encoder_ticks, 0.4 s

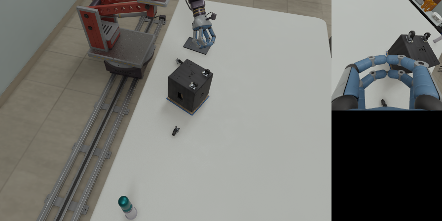R joints 52 32 108 17 -10 47, 737 -579 190, 43 -64 -64, -56 -75 37, 0, tips 18 -7 130, 18 6 129, -18 9 130, -18 -9 131. Torso joints 355. Base. Camera 806 -1482 1001, -16 52 -84, 96 29 0
2640,2414,3273,2244,1932,2587,0,18,-7,130,18,6,129,-18,9,130,-18,-9,131,355,0,0,2048

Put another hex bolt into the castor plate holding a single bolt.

2662,2487,3188,2213,1796,2791,0,18,-5,129,18,4,128,-18,4,128,-18,-4,128,355,0,0,2048
